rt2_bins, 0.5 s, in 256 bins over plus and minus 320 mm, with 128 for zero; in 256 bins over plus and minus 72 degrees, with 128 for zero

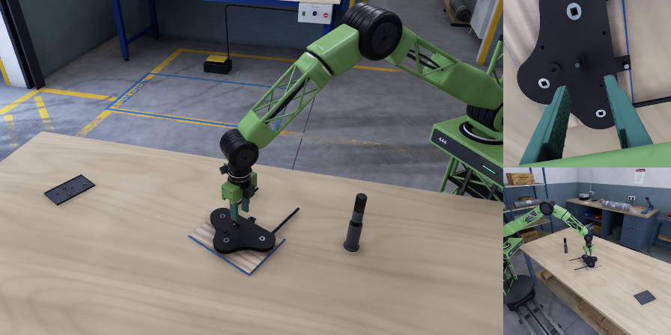R 1033 -47 80, 0 0 -100, -89 -45 0, 40. Base. Camera 1393 799 923, -35 -73 -59, -91 42 0

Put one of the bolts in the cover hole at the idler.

0 128 128 129 128 128 128 156 128 128 128
